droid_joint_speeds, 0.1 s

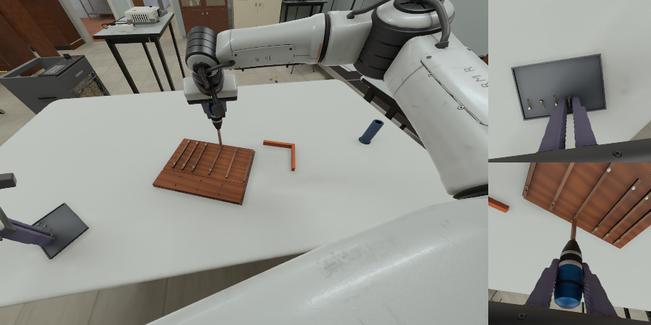R joints 105 20 -105 85 -107 75 -101, 631 -102 173, 53 -10 -84, 19 98 0, 37. L joints 51 69 -54 92 77 -89 146, 448 448 15, 1 0 -100, -79 -61 0, 11. Torso joints 288. Base. Head -20 50. Camera 142 -27 492, 60 -22 -77, -34 -94 0

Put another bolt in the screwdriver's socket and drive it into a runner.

[-0.01, -0.04, 0.00, -0.05, 0.00, -0.01, -0.01, 0.79, 0.00, 0.00, 0.00, 0.00, 0.00, 0.00, 0.00, 0.98, 0.000, 0.000, 0.000, 0.00, 0.00, 0.00]
